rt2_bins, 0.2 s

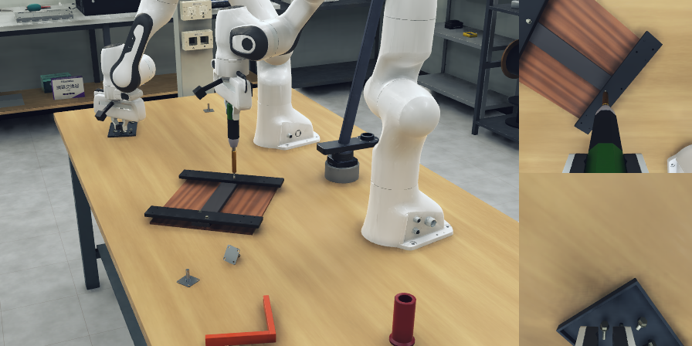R 521 -631 32, 0 0 -100, 63 -78 0, 12. L 315 -54 223, 3 0 -100, 0 -100 0, 30. Camera 908 1616 789, -34 -86 -39, -93 38 -1

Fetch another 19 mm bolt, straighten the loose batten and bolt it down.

0 128 128 128 128 128 128 217 128 128 123 128 128 128 253
